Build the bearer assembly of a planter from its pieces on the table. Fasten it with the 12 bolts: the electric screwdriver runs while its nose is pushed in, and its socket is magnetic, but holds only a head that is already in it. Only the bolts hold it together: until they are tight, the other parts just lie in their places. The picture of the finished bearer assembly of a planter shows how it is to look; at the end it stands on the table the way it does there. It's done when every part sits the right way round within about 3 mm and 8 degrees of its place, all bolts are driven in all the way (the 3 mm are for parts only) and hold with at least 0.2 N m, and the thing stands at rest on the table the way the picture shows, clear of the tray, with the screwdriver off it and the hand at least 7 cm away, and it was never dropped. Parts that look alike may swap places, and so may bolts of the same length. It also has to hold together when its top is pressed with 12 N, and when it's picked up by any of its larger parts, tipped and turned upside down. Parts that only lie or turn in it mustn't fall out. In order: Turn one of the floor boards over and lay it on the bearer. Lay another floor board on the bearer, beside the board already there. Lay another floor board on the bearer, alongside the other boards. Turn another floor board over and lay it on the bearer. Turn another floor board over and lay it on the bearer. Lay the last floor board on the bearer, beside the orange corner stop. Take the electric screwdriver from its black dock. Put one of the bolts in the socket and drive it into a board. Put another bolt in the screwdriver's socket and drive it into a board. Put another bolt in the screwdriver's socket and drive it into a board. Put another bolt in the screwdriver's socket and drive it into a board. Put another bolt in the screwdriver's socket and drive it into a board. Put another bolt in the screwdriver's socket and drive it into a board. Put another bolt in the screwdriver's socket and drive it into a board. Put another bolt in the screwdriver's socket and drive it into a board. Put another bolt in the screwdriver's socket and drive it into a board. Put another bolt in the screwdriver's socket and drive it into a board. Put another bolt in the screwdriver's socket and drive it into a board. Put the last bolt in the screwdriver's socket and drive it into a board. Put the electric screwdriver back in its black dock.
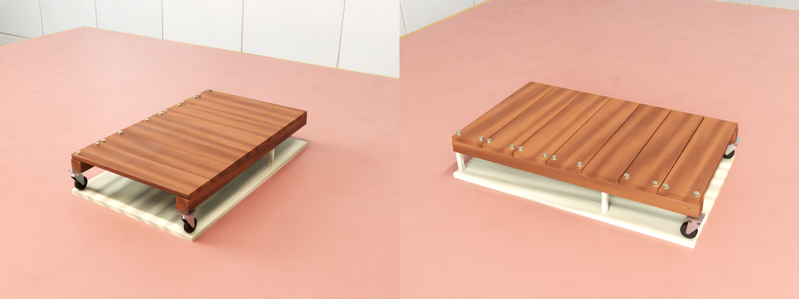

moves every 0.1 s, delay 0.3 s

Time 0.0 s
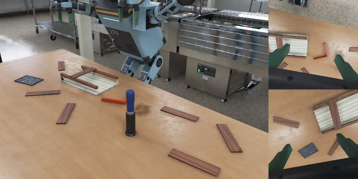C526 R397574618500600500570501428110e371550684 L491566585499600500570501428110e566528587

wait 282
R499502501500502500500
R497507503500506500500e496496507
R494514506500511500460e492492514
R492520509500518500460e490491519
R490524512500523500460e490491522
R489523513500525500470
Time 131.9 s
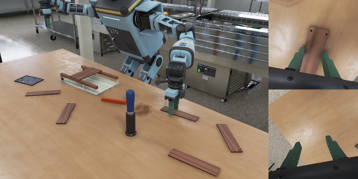C526 R344594694500600500549500413060e357571763 L545654501500600500557500582042e567576572

L485468515500505500500
L477470522501509500500
L470480526501512500500
L465487528501514500500
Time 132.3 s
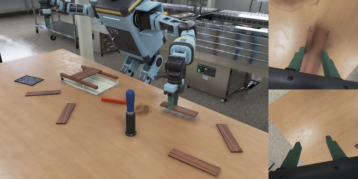C526 R344594694500600500549500413060e357571763 L543646503500600500559500581042e569575573

L463491531501516500500
L463493532500517500500
L463493532500517500500
L464493532501518501500
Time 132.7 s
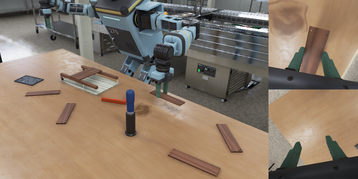C526 R344594694500600500549500413060e357571763 L530637515501600500573499568042e574572577

L466493532501518501500
L466494532501518500500
L465495531500519500500
L464495531500520500500
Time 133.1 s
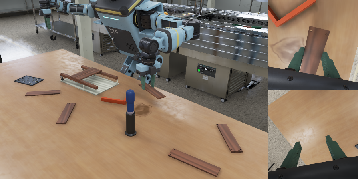C526 R344594694500600500549500413060e357571763 L514634529500600500589500546042e574572577

L464493530501519500500
L463491531501519500500e480500487
L464492531500519500500
L464492531500519500500
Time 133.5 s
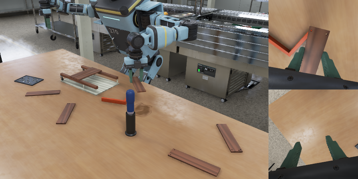C526 R344594694500600500549500413060e357571763 L499632543501600500598499519042e570573574

L464493532501519500500e472500485
L464492532500519500500
L465493532500518500500
L465494531501517500500
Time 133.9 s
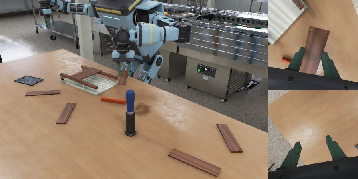C526 R344594694500600500549500413060e357570764 L483628557501600500599499490042e560574568

L464493532501517500500
L464491532500516501500
L464492533500515501500e456497493
L467494531500513500500
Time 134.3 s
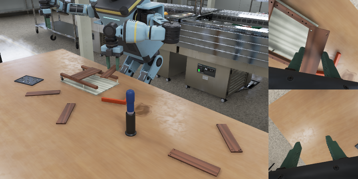C526 R344594694500600500549500413060e357571763 L467625571501600500593499463042e545574562

L471494527500511500500
L477495520500508500500
L485498512500505500500
L492499506
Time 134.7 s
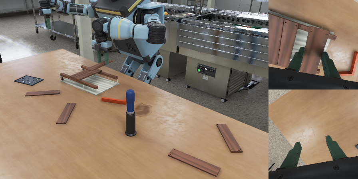C526 R344594694500600500549500413060e357571763 L452622585501600500583499444042e526573559

hold
hold
hold
hold
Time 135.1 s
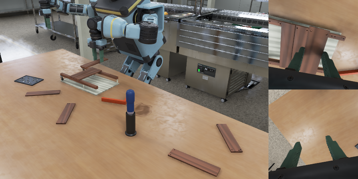C526 R344594694500600500549500413060e357571763 L447621589501600499579499439042e516573559

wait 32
L499504499
L498511498
L497521496
L496529495
L496528495
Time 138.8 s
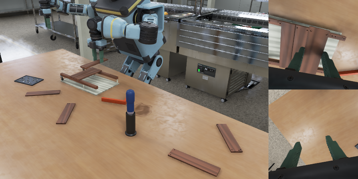C526 R344594694500600500549500413060e357571763 L446622589501600500579499439042e516573559

L497522496
L498516497e500504501
L499511499
L499507499
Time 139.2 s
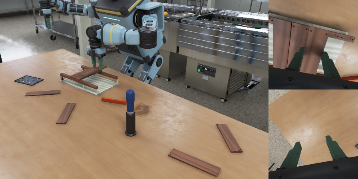C526 R344594694500600500549500413060e357571763 L445633587501600500579499439042e516578559

L499505499
L499503499
L500503500
hold
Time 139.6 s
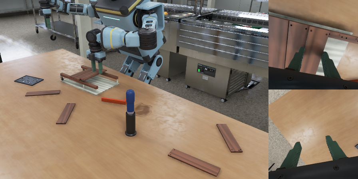C526 R344594694500600500549500413060e357570763 L444638586501600499579499439042e516580560

L500501500
hold
hold
hold
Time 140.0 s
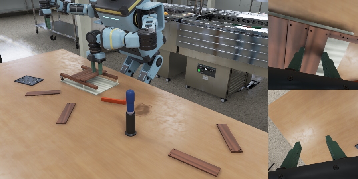C526 R344594694500600500549500413060e357570763 L444639586501600500579499439042e516581560

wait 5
L501501500
hold
L500501500
L499501500
L500502500
hold
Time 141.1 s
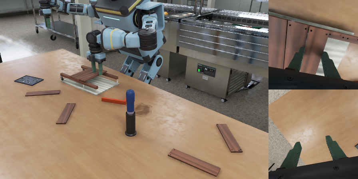C526 R344594694500600500549500413060e357570763 L444639586501600499579499439042e516581560

L500502500
hold
L500500500
hold
hold
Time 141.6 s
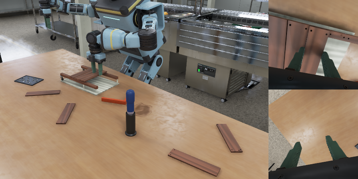C526 R344594694500600500549500413060e357570763 L444640586500600500579499439042e516581560

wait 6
L500500500500500500514
L500500500500501500508
hold
hold
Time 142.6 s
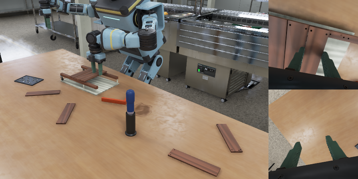C526 R344594694500600500549500413060e357570763 L444640586501600499579499439043e516581560

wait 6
L500499500
L500497500
L500496501500500500474
hold
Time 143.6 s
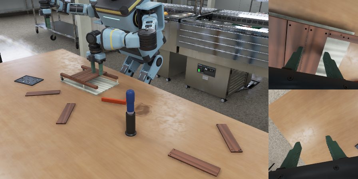C526 R344594694500600500549500413060e357570763 L444640586501600500578499438050e516581560

L500499500
hold
hold
hold
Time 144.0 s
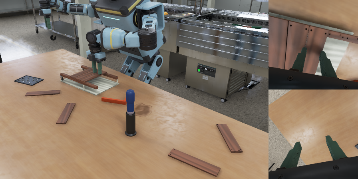C526 R344594694500600500549500413060e357570763 L444639587501600500579499438025e516581560

hold
L499501499
L499502499
L500503500
L501503500
L500503501
L500503501
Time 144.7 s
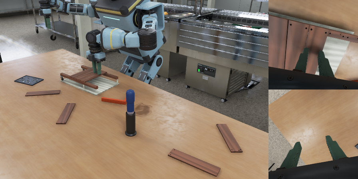C526 R344594694500600500549500413060e357570763 L444639586501600500579499438024e516581560

hold
L500503500
hold
L500500500
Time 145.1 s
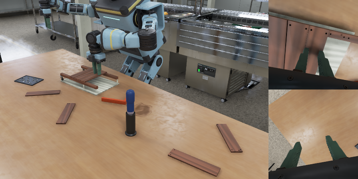C526 R344594694500600500549500413060e357570763 L444640586501600499579499438024e516581560

hold
hold
hold
hold
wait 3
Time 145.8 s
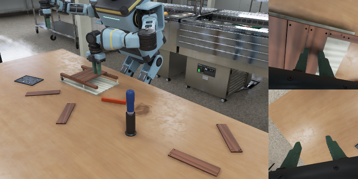C526 R344594694500600500549500413060e357570763 L444640586501600500578499438024e516581560

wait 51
R502502495500501500500 L501494500
R504505487500502500500e497496492 L502485500
R507509475500504500500 L507475494500499500500
R509512463500507500500e492494473 L515467487500498500500
R512515457500509500500 L522465481500498500500
R513515456500509500500 L526467477500498500500
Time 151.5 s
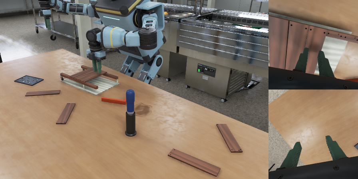C526 R345595690500600500547500412060e356570762 L445635586501600499579499438024e516580560

R514517456500510500500e493504460 L528471477501497500500
R515514454500511500500 L527469476
R514513455500511500500 L529469474500497500500
R513514456499511500500 L531468471500497500500
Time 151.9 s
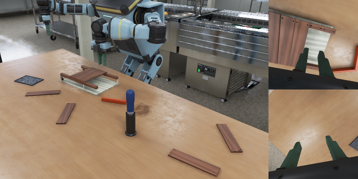C526 R351602671500600501535501406060e353570747 L455621577500600500581499441024e527572559

R512516458499512500500 L531471472500497500500
R512516458500512501500 L530470474500497500500
R513514458500511501500 L528474476500497499500
R513511457499511500500 L524479478
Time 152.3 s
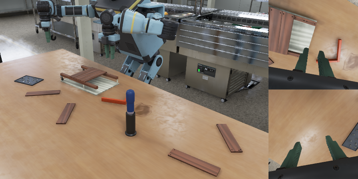C526 R357608652500600501518501402060e351571728 L468607566500600500583501444024e541569561

R513512457499511500500 L517485484500499500500
R513513456500511500500 L511490491
R513515455500510500500 L506495496
R512516456499509500500
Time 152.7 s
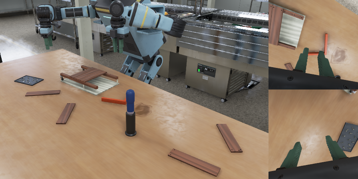C526 R362614633500600501500501400060e355574710 L479596556500600500585500447024e551566564

R511516459499508500500
R510515464499507501500
R508512473499505501500 L500500500
R504507483500503500500
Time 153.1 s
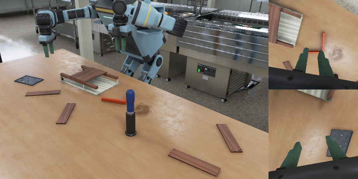C526 R368621613501600501485501401060e362576692 L481594554500600500585500448024e553566565

R501503492
hold
R500500500
hold
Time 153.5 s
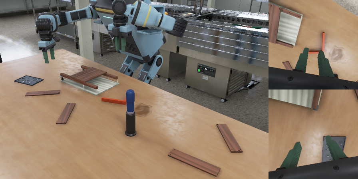C526 R370625603501600501478502402060e371577680 L481594554500600500585500448024e553566565

hold
B503499505
B510495518
B520491535
R498502499500500500500 B529488550
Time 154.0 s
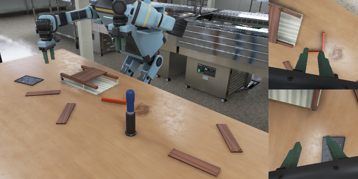C526 R370625603500600501479501402060e371577679 L481594554500600500585500448024e553566565

B535486560
B537485564
B536485563
B532487557
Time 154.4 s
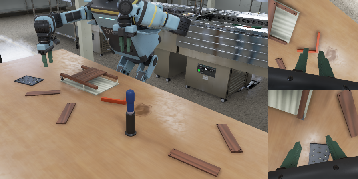C526 R373625585500600501490501400060e366577665 L489594550500600500591500458024e558566568

B525490544
B517493529
B507497512
hold
